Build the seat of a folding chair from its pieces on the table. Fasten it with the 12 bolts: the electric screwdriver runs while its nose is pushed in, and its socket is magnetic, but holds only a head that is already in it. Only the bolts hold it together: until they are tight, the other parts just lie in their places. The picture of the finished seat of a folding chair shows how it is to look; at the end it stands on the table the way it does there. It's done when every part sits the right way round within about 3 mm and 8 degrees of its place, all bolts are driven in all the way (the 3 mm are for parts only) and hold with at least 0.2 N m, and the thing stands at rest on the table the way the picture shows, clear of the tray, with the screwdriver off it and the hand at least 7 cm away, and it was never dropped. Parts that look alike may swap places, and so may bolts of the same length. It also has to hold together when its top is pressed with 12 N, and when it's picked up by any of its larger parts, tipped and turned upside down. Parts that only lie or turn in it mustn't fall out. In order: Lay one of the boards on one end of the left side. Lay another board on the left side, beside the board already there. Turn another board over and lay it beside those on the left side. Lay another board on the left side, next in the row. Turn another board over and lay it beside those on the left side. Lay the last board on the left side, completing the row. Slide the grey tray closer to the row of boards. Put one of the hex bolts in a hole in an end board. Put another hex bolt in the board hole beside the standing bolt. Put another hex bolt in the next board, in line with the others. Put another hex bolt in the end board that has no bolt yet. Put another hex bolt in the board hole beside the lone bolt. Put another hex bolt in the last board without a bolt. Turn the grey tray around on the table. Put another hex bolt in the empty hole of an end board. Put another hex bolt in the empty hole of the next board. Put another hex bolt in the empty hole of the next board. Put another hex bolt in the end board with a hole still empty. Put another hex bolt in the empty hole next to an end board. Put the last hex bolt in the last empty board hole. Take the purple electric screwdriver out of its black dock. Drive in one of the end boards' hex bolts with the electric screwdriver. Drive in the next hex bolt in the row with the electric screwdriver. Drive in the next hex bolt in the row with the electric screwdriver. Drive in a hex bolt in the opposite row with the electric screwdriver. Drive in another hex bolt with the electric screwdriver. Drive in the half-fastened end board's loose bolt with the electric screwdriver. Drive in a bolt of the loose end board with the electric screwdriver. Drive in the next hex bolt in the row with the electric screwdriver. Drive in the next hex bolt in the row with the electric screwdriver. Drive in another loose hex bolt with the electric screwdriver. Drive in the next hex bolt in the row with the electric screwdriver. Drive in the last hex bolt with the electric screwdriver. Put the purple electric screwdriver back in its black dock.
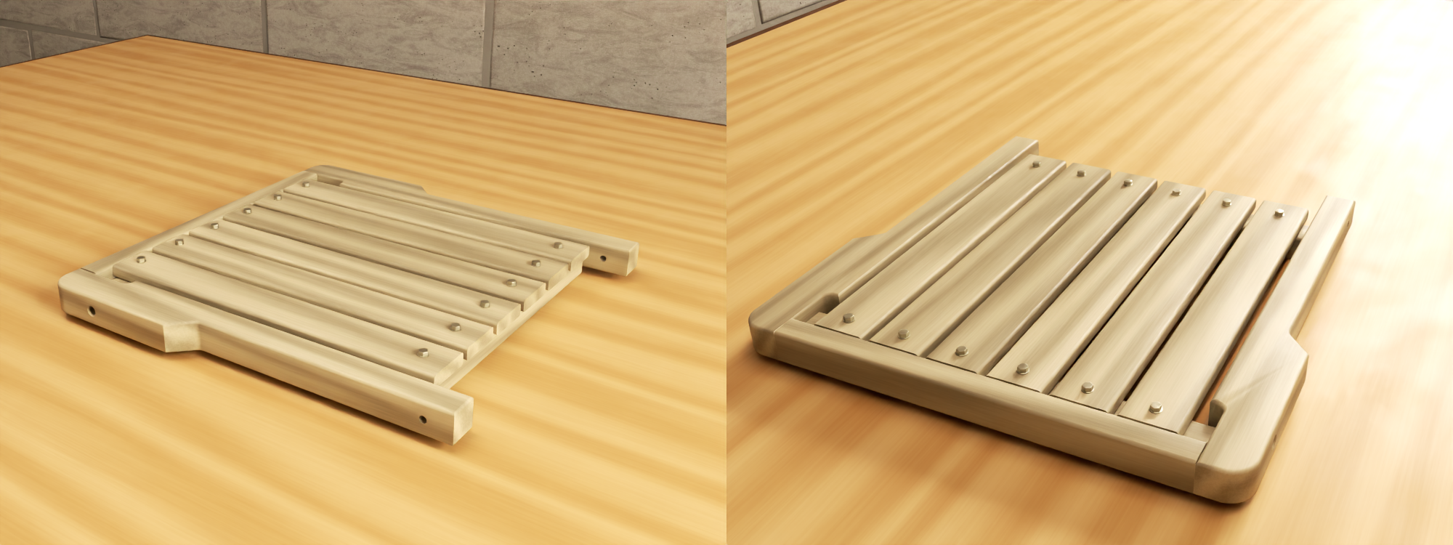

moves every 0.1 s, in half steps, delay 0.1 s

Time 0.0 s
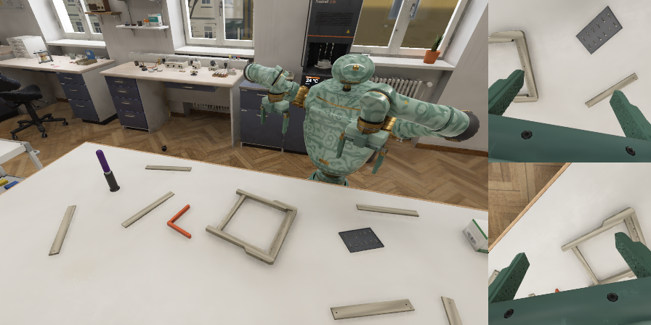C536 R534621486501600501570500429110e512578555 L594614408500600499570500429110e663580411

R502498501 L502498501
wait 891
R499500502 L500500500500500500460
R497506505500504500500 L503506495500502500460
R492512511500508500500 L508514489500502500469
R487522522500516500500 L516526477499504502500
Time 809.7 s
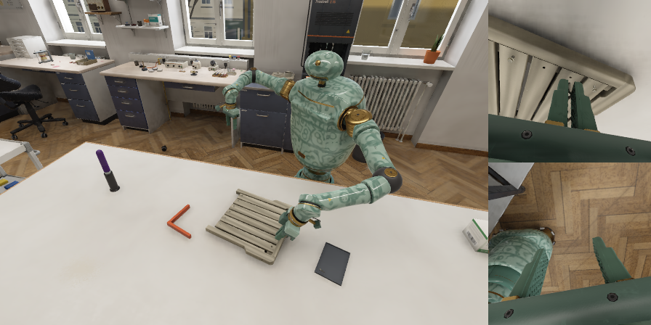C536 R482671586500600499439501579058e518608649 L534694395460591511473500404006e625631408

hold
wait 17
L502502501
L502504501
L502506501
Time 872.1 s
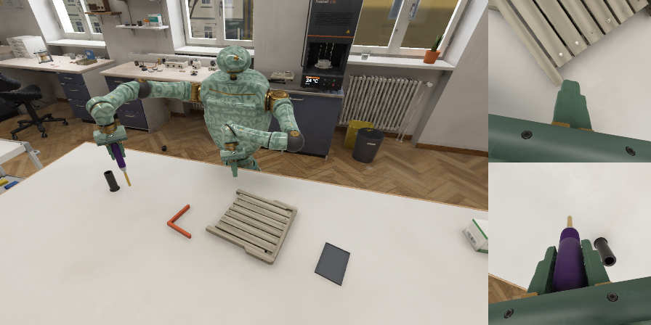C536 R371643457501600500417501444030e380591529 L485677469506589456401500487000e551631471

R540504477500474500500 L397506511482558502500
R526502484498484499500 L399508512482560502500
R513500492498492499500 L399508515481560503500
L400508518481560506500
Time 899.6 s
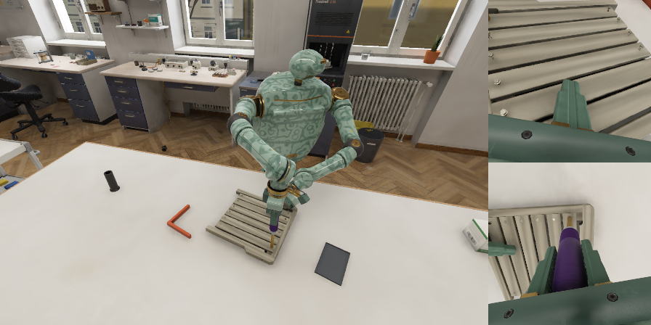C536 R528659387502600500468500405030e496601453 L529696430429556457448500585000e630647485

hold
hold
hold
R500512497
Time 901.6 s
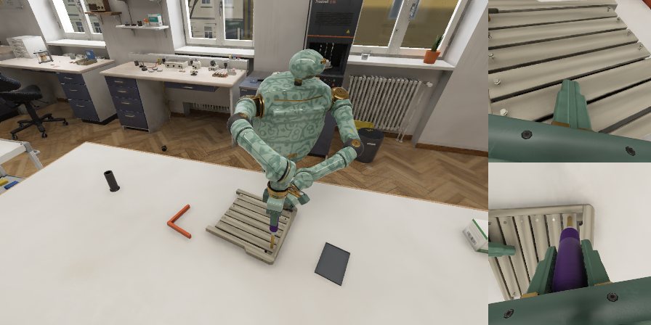C536 R528660387501600499468500405030e496601453 L529696430429556457448500585000e630647485

hold
hold
hold
R498508499
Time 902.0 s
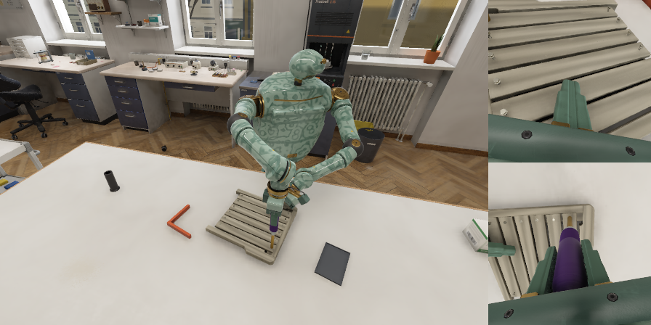C536 R528660387501600499468500405030e496601453 L529696430429556457448500585000e630647485

R500502497
R500492500
R502480501
R501472506
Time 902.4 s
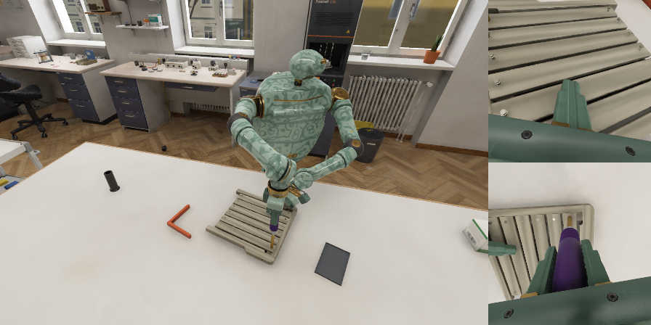C536 R528658387501600500468500405030e496600453 L529696429429556457448500585000e630647485

R505466511 L502510501
R509478518
R514488522
R512496521
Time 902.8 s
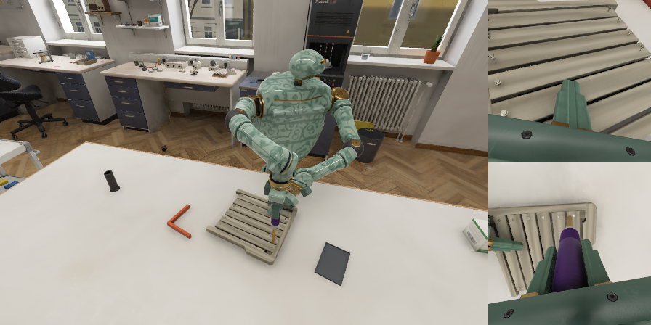C536 R530653391501600499468500405030e494596454 L529696429429556457448500585000e630646485

R509496518
R505498511
hold
L500512503
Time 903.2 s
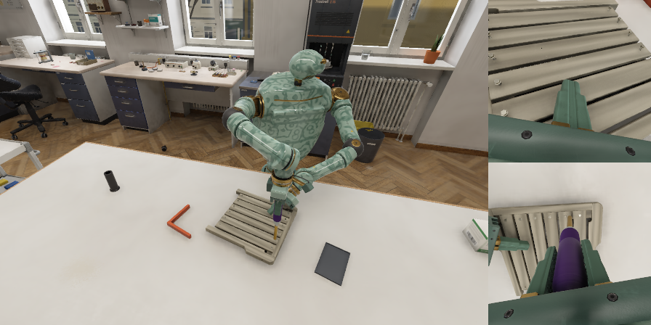C536 R531653393502600500468500405030e492596455 L529696429429556457448500585000e630646485

hold
hold
hold
L502510501
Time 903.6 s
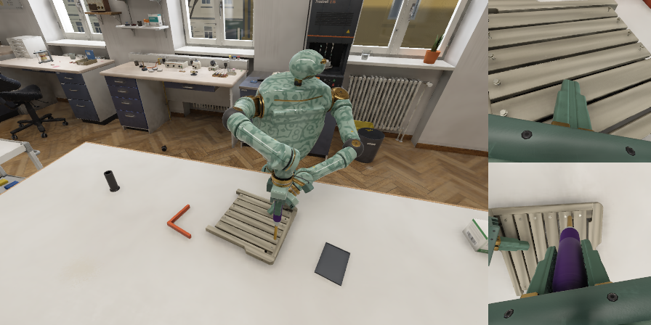C536 R531653393502600500468500405030e492596455 L529696430429556457448500585000e630647485

hold
hold
hold
hold
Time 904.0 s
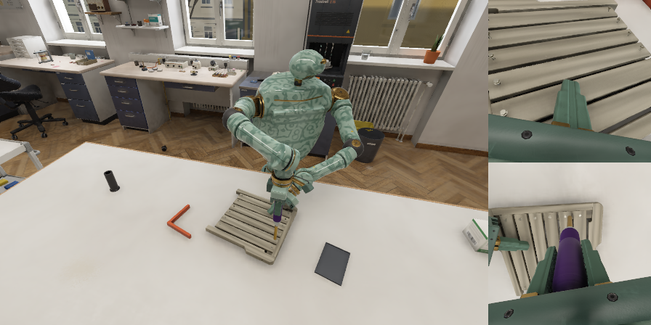C536 R531653393502600500468500405030e492596455 L529696430429556457448500585000e630647485

hold
hold
hold
hold
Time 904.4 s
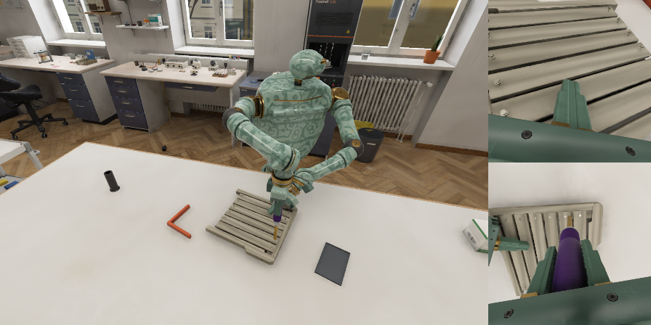C536 R531653393502600500468500405030e492596455 L529696430429556457448500585000e630647485

hold
hold
hold
hold
hold
